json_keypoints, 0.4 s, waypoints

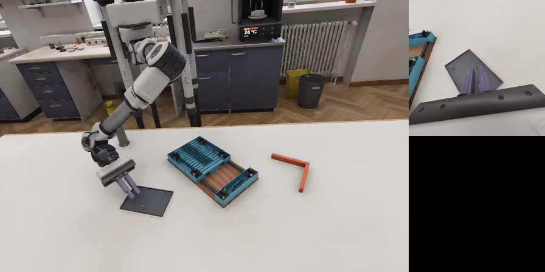R 751 49 41, 54 64 -55, 76 -65 0, 10. Base. Camera 1190 343 573, -81 -9 -58, -6 99 -8
{"arm": {"points": [686.0, -27.6, 107.0, 739.6, 58.6, 41.2, 762.5, 39.1, 41.2]}, "base": [0.0, 0.0, 0.000]}

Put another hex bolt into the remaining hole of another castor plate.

{"arm": {"points": [708.0, -7.5, 91.4, 759.6, 79.6, 25.3, 783.0, 60.7, 25.6]}, "base": [-0.1, 0.3, 0.000]}
